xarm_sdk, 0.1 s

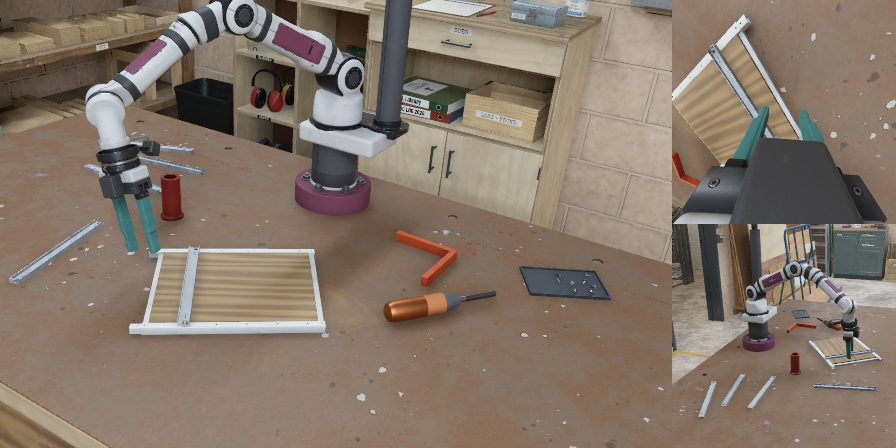R 495 -84 71, 2 28 -96, 1 -96 -28, 44. Camera 1260 739 690, -77 -44 -46, -52 85 6
arm.set_servo_cartesian([495.4, -84.4, 71.0, -163.8, -1.4, 0.4])
arm.set_gripper_position(463)

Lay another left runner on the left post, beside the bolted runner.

arm.set_servo_cartesian([498.9, -141.8, 73.3, -169.5, -2.9, 4.6])
